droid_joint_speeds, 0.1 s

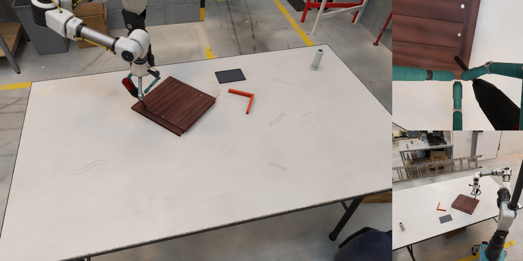R joints 64 103 -73 108 -89 79 -47, 320 -530 848, -5 -2 -100, -61 -79 5, 10, tips 0 -11 167, 10 7 168, -10 5 167. Torso joints 306. Base. Camera 903 -1390 1783, -23 61 -76, 93 36 1

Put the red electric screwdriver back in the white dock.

[0.00, 0.00, 0.00, 0.00, 0.00, 0.00, 0.00, 0.89, 0.000, -0.058, 0.009, 0.057, 0.021, -0.004, -0.058, 0.038, 0.008, 0.000, 0.000, 0.000, 0.00]
